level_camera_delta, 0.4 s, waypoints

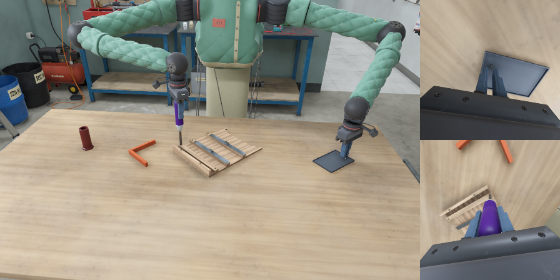R -125 585 1150, -1 100 0, -41 0 91, 33. L 565 733 1083, 2 100 2, -82 2 -57, 11. Base. Camera 760, 0 53 85, 100 0 0

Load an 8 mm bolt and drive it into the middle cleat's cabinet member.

R499505500500500500467 L499499501499500502500 B500500500
